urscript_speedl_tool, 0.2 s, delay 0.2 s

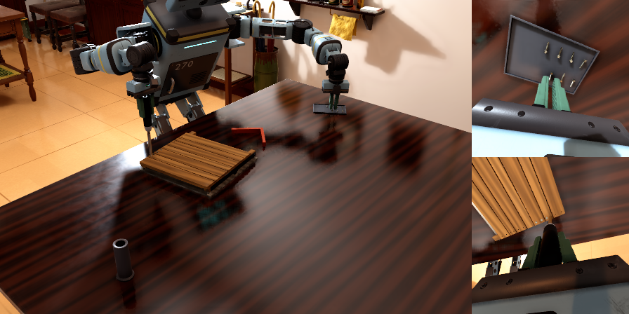R -313 701 1528, 0 100 -1, -68 -1 -74, 29. L 436 890 1995, 0 100 0, 100 0 -3, 9. Base. Camera 920, 0 50 87, 100 0 0

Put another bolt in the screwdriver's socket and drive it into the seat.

speedl(in_tool([-0.004, 0.001, 0.011, 0.00, 0.00, 0.00]), a=5) # right
rq_move(255) # right
speedl(in_tool([0.000, 0.000, 0.000, 0.00, 0.00, 0.00]), a=5) # left
rq_move(233) # left
set_base([0.000, 0.000, 0.00])
